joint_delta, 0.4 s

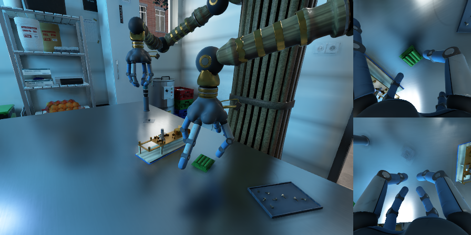R joints 72 62 -95 118 63 -99 7, 561 -335 239, 0 0 -100, 78 62 0, 40, tips 0 -29 179, 30 0 179, 0 30 179, -30 1 179. L joints 48 68 -117 104 61 -71 -3, 570 177 70, -1 0 -100, -35 94 0, 83, tips 0 52 178, 145 0 159, 0 -51 178, -144 0 159. Torso joints 473. Base. Camera 945 519 345, -57 -76 -32, -80 60 1

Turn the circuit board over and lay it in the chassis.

R500500500500500500500499t500500500i500500500m500500500r500500500 L496496484490488518456505t500502500i501500499m500496501r498500499 B500500500
